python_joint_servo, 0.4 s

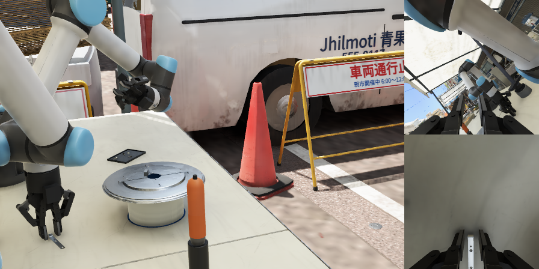R joints 54 9 135 144 90 124, 182 -21 25, 0 0 -100, 94 34 0, 24. L joints -25 36 94 15 67 -59, 434 347 258, -59 -71 37, -68 20 -70, 24. Camera 213 -1107 557, 29 91 -30, 95 -32 -4
right.servo_j([0.948, 0.154, 2.360, 2.512, 1.570, 2.170])
right.gripper.move(0.024)
left.servo_j([-0.445, 0.623, 1.636, 0.264, 1.169, -1.032])
left.gripper.move(0.024)

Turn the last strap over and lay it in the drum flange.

right.gripper.move(0.009)
